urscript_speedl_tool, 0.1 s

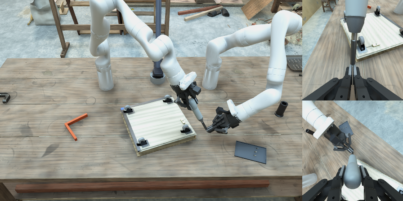R 180 784 812, 48 87 -6, -63 29 -72, 34. L 293 952 805, -74 68 -1, -2 0 100, 2. Camera 1812, 0 69 73, 100 0 0

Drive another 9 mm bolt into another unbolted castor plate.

speedl(in_tool([0.000, 0.000, 0.000, 0.00, 0.00, 0.00]), a=5) # right
rq_move(182) # right
speedl(in_tool([0.000, 0.000, 0.000, 0.00, 0.00, 0.00]), a=5) # left
rq_move(205) # left
